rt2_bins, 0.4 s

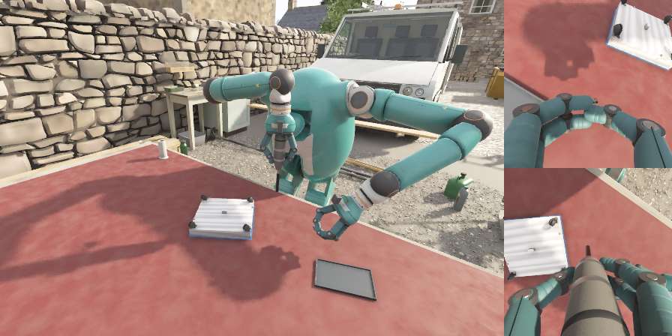R 410 108 996, 0 3 -100, -54 84 3, 24, tips 0 -21 145, 12 21 147, -12 19 146. L 446 276 820, 41 -57 -71, -66 -72 20, 0, tips 0 4 129, 12 -3 130, -12 -2 130. Base. Camera 1048 486 1312, -72 -55 -43, -61 79 2

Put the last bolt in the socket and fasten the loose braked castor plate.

0 128 128 128 128 128 128 237 128 128 128 128 128 128 128 128 128 104 62 138 26 146 148 254 128 128 128 128 128 129 128 128 128 128 128 128
